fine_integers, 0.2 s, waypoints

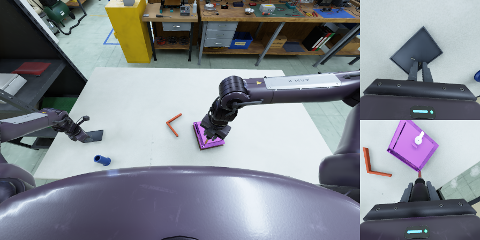R 342 -142 219, -1 1 -100, -60 -80 0, 34. L 398 584 19, -1 0 -100, -60 -80 1, 11. Base. Head 0 60. Camera 121 1 755, 50 0 -87, 0 -100 0
34183,-14178,21949,-29717,9984,219,3402,39840,58412,1887,29731,-9923,-142,1121,0,0,0,4,10476

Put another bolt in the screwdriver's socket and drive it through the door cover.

34205,-14126,22052,-29724,9987,213,0,39830,58476,1668,29826,-9954,-68,905,-1,4,0,3,10490
